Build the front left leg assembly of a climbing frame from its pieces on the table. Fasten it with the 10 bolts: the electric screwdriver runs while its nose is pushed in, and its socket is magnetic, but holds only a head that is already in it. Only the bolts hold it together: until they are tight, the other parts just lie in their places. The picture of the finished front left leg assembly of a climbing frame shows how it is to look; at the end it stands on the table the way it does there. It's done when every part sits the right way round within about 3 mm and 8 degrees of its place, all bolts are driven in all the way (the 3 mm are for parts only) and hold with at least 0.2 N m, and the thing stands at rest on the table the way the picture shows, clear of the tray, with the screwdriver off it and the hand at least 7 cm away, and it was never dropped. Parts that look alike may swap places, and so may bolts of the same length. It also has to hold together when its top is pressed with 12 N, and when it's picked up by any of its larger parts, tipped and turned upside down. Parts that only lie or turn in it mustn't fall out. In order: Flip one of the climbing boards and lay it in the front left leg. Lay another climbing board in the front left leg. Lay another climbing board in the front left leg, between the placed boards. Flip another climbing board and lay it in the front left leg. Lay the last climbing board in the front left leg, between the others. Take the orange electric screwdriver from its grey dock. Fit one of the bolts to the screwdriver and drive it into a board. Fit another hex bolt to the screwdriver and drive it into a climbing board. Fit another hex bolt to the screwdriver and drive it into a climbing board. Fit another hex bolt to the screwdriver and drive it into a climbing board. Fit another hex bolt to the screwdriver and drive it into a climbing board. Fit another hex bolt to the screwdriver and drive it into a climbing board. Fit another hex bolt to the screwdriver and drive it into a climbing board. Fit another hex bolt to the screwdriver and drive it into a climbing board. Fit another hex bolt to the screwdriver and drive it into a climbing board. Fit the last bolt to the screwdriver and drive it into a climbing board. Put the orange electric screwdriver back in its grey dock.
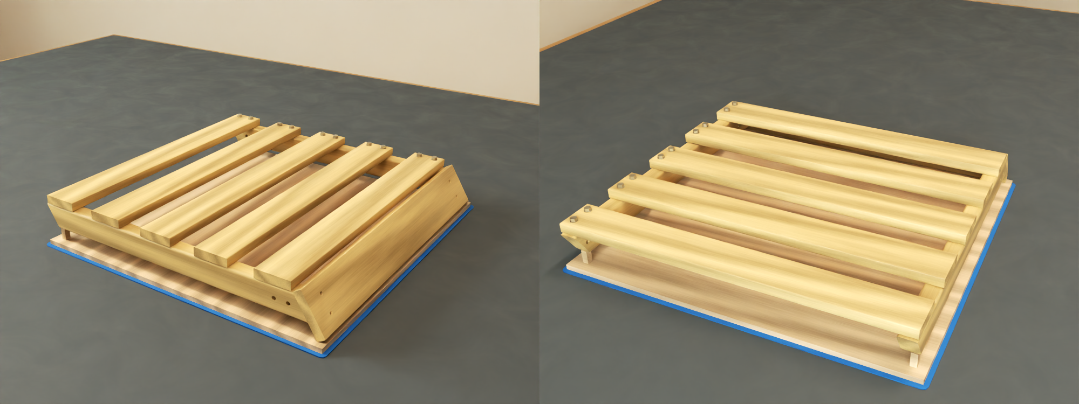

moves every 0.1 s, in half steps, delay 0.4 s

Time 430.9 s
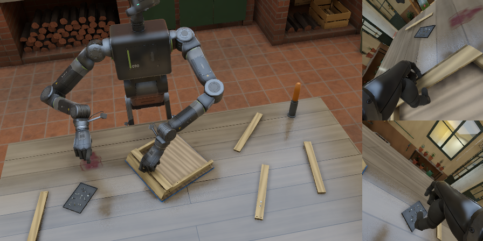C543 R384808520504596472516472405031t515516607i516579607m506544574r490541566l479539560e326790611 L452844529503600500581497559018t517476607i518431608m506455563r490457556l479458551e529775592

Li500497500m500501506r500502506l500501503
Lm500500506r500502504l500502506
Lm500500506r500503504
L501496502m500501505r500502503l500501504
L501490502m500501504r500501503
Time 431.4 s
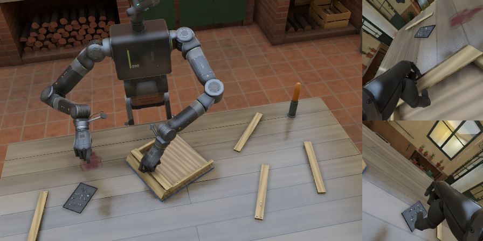C543 R384808520504596472516472405031t515516607i516579607m506544574r490541566l479539560e326790611 L452844529503600500581497559024t516480607i516427608m506456566r490458557l478460553e529775592

L501480502l501500502
L501466502r500500502
L500454503r500499502
L501448502e512470493
L501448502
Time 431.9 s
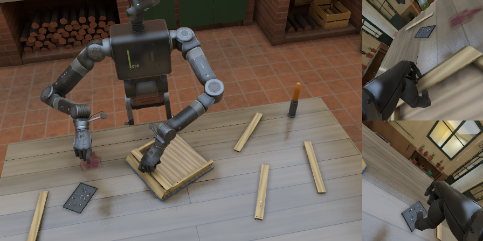C543 R384808520504596472516472405031t515516607i516579607m506544574r490541566l479539560e326790611 L452843529503600500581497559024t517481607i517426608m506457574r490461564l478461559e530775592

L503458503
L503468503
hold
hold
hold
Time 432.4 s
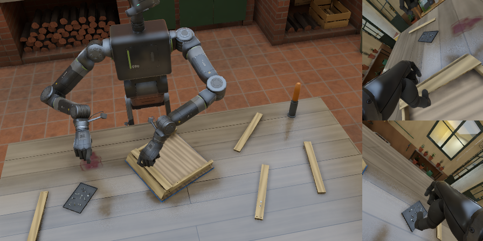C543 R384808520504596472516472405031t515516607i516579607m506544574r490541566l479539560e326791611 L451832529503600500581497559024t517481607i517426608m506457574r490460566l479461560e532769591

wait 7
L501496502
hold
hold
hold
hold
hold
